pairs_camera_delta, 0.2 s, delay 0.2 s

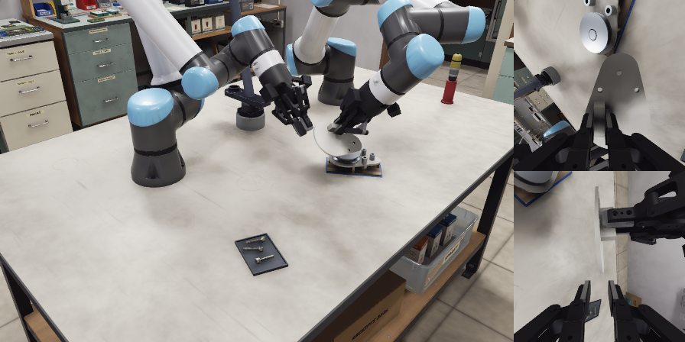R 109 -115 1083, 48 87 -11, 43 -35 -83, 24. L 209 -114 1098, -45 42 79, 9 90 -43, 12. Camera 628, 0 -87 -50

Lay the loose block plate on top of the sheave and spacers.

R: position x=-23 y=+42 z=-33 rotation rx=+9.4 ry=+7.2 rz=+9.6 | L: position x=+11 y=-5 z=+28 rotation rx=-4.5 ry=+2.8 rz=-0.9 grip=-12
